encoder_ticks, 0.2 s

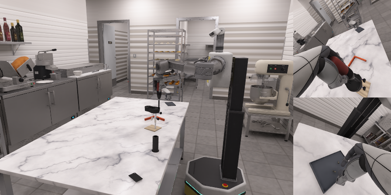R joints 43 51 -49 61 97 -101 -132, 555 -451 805, 0 0 -100, -82 57 0, 3, tips 17 37 122, 19 65 124, 7 47 80, -11 44 71. L joints 21 89 -17 132 102 -54 -15, 489 324 1091, 1 -4 -100, -50 87 -4, 28, tips 16 -31 133, 24 -77 135, 7 -75 135, -11 -72 131. Torso joints 798. Base. Camera 144 1842 1424, 27 -93 -24, -96 -28 0
2541,2625,1487,2746,3149,898,541,3,17,37,122,19,65,124,7,47,80,-11,44,71,2283,3057,1859,3547,3206,1429,1878,28,16,-31,133,24,-77,135,7,-75,135,-11,-72,131,798,0,0,2048

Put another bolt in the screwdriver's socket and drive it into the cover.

2540,2626,1488,2748,3149,898,542,3,17,37,122,18,65,124,7,47,80,-11,44,71,2287,3063,1865,3548,3216,1426,1880,13,16,-69,116,22,-47,124,7,-64,131,-11,-72,131,798,0,0,2048
